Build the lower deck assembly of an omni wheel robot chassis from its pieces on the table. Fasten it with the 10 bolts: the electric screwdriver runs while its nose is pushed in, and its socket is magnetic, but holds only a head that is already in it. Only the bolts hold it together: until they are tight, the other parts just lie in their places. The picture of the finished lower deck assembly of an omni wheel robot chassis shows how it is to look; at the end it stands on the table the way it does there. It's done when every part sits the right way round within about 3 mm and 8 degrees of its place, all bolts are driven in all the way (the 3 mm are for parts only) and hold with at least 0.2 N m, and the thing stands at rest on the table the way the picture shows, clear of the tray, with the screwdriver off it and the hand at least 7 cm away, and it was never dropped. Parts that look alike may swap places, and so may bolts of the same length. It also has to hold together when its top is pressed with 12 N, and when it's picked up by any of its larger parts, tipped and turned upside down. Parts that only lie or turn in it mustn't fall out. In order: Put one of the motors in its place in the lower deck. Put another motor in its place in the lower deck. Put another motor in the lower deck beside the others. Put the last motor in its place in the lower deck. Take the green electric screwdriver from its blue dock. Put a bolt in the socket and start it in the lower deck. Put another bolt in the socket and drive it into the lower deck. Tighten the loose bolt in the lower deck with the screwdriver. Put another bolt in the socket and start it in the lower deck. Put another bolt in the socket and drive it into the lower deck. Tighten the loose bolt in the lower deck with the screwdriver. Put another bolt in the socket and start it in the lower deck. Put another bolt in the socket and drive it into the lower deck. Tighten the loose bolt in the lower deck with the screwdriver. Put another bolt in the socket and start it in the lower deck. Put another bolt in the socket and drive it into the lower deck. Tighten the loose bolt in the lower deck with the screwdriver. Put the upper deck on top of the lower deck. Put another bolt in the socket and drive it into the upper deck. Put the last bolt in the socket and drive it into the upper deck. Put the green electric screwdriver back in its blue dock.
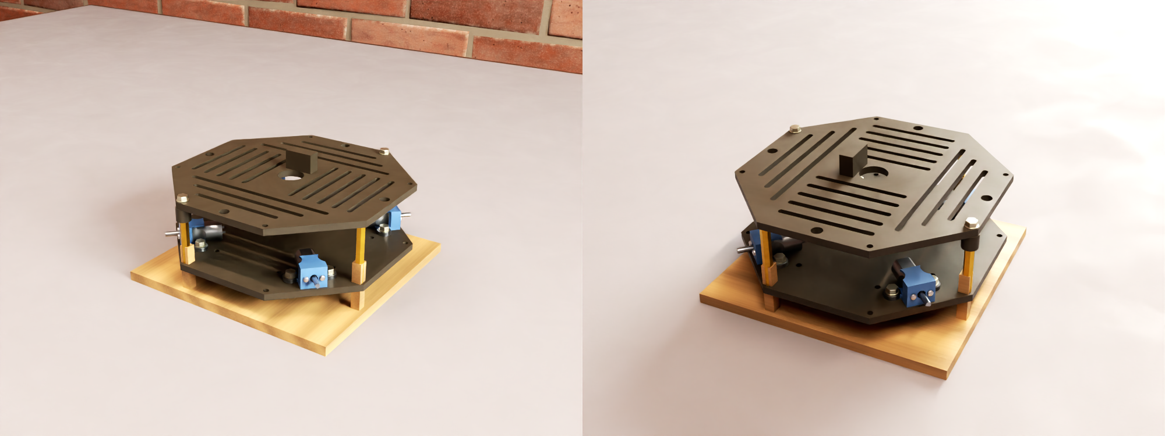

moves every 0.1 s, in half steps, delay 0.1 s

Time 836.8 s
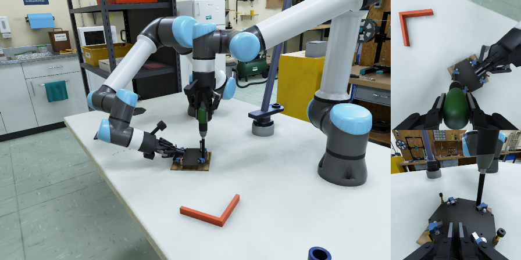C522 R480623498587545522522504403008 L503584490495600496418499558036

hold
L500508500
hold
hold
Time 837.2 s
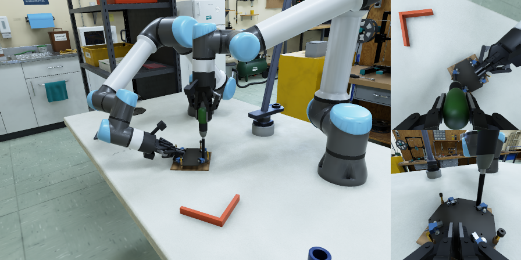C522 R480623498587545522522504403008 L503585490495600496418499558036

hold
L500508500
hold
hold
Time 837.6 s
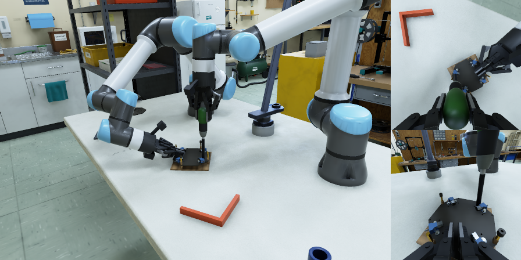C522 R480623498587545522522504403008 L503585490495600495418499557036

hold
hold
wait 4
L500504500
L500496500
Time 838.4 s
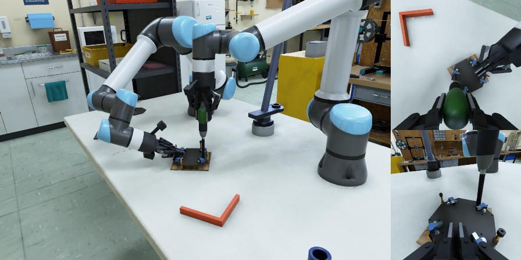C522 R480623498587545522522504403008 L502584490496600495418499558036

L500492500
L501492498
L501490498
hold
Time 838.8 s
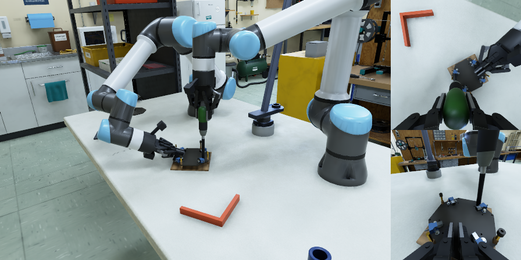C522 R480623498587545522522504403008 L503583489495600496418499558036

hold
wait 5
L500496500
L500490500
L497486500
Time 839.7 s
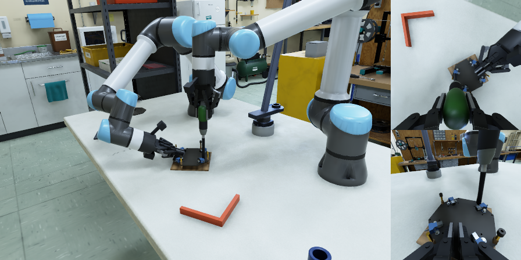C522 R480623498587545522522504403008 L503582489496600495418499558036

L492488494502500497500
L486492488505500493500
L475496480506500492500
L468500476507500490500
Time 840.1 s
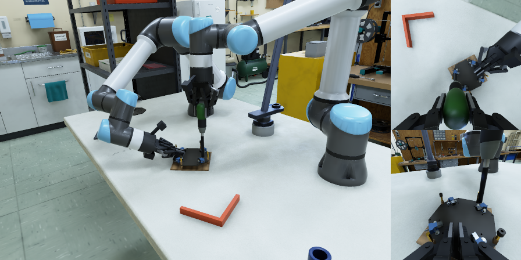C522 R480623498587545522522504403008 L500580488499600498418500558036

L470500477508500491500
L478500482507500493500
L487500491
hold
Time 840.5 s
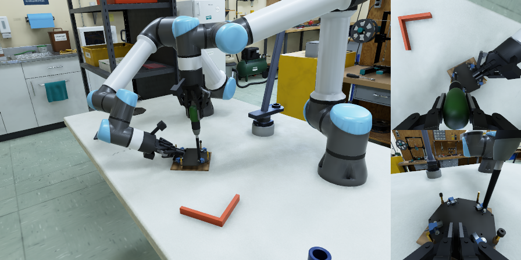C522 R480623498587545522522504403008 L495581483505600503418502558036

hold
hold
hold
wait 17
L498502499
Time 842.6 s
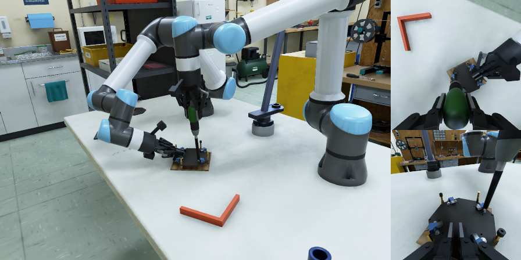C522 R480623498587545522522504403008 L494581483505600503418502558036

L498504499
L500504497
L500504500
L500504500
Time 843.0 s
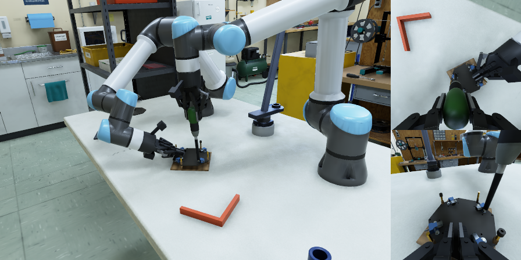C522 R480623498587545522522504403008 L494582483505600503418502558036

L502502501
L502504501
L500506500
L500508500
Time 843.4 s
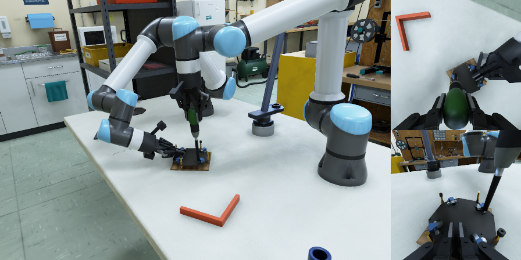C522 R480623498587545522522504403008 L494582483505600503418502558036

L501510498498500499500
hold
hold
L503510500
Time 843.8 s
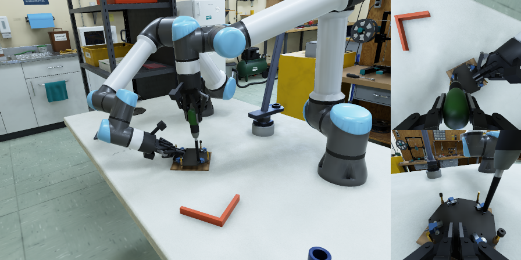C522 R480623498587545522522504403008 L494583483505600503418502558036

L502510501
hold
L501508498
hold
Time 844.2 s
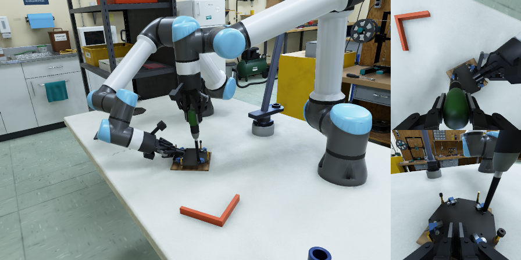C522 R480623498587545522522504403008 L494584483505600503418502558036

hold
hold
hold
hold
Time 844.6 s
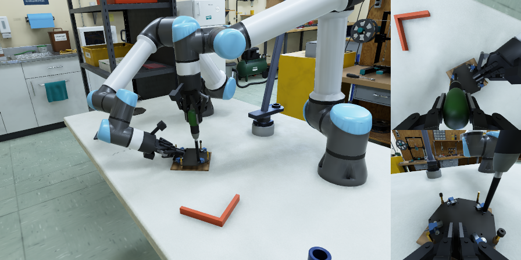C522 R480623498587545522522504403008 L494584483505600503418502558036

L501508498
hold
hold
hold
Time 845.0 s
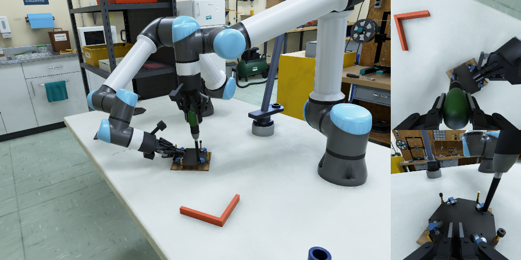C522 R480623498587545522522504403008 L494584483505600503418502558036

hold
L500508500
hold
hold
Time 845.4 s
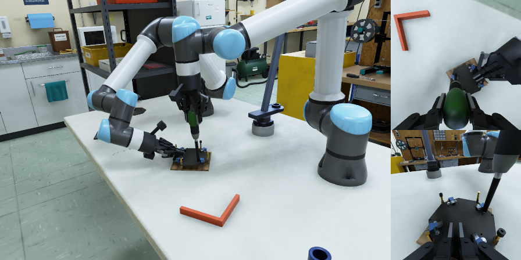C522 R480623498587545522522504403008 L494584483505600503418502558036

L503508500
hold
hold
hold
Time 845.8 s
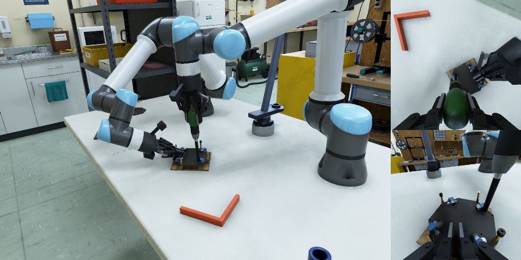C522 R480623498587545522522504403008 L494584483505600503418502558036

hold
hold
L501508498
hold
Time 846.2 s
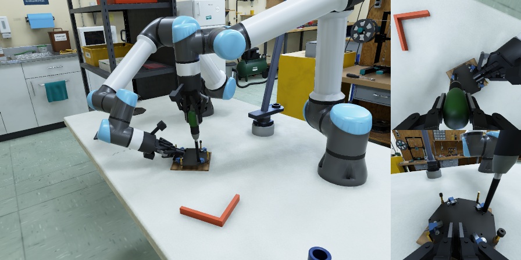C522 R480623498587545522522504403008 L494584483505600503418502558036

hold
hold
L500508500
hold
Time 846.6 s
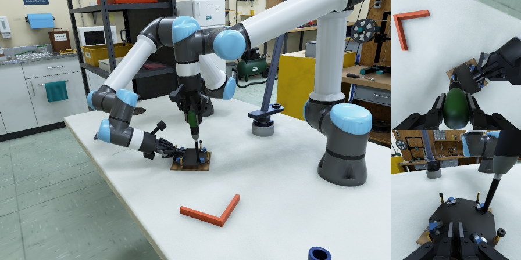C522 R480623498587545522522504403008 L494585483505600503418502558036

hold
L503508500
hold
hold
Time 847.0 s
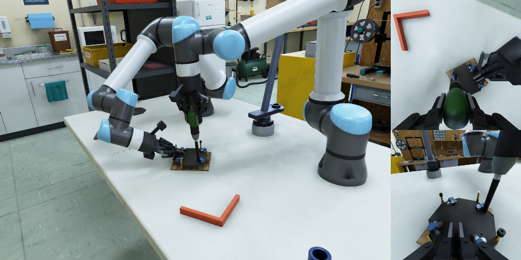C522 R480623498587545522522504403008 L494585483505600503418502557036

hold
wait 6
L501506498
L501498498
L501492498
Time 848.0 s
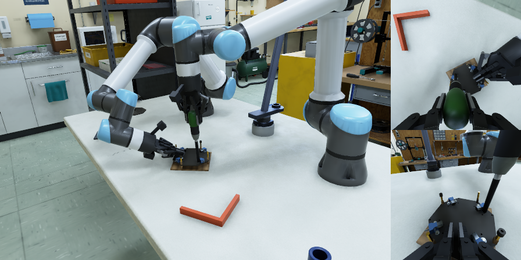C522 R480623498587545522522504403008 L494584483505600503418502558036

L503492500
L503490500
L500490500
hold
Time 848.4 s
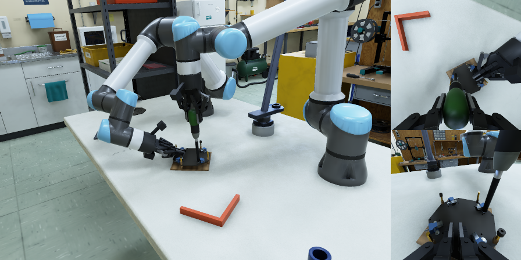C522 R480623498587545522522504403008 L495583483504600502418502558036

hold
hold
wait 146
R503506502 L500490500
R502492501 L500476500
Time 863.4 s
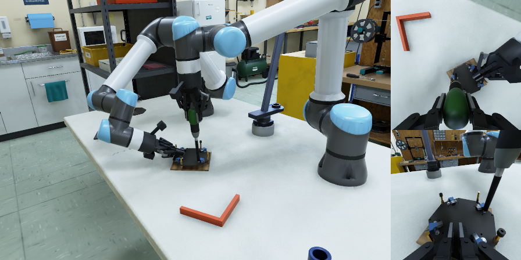C522 R480623498587545522522504403008 L494582483504600502418502558036

R491474499 L501460496
R470460494500500503500 L501444488
R455452495500500503522 L502448470
R452444503 L504468442
